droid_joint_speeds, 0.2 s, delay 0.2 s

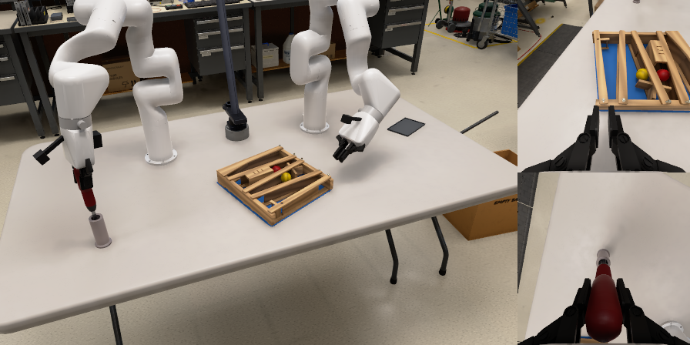R joints -8 1 -18 116 -6 57 45, 502 -566 232, 5 -13 -99, -93 -37 0, 34. L joints -19 5 13 142 74 53 -137, 483 225 119, 23 -76 -60, -95 -30 1, 12. Camera 1566 -414 833, -81 26 -53, 33 94 -4

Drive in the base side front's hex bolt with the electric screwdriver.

[0.01, -0.05, 0.01, -0.36, 0.00, 0.41, -0.02, 1.00, 0.00, 0.00, 0.00, 0.00, 0.00, 0.00, 0.00, 0.86]
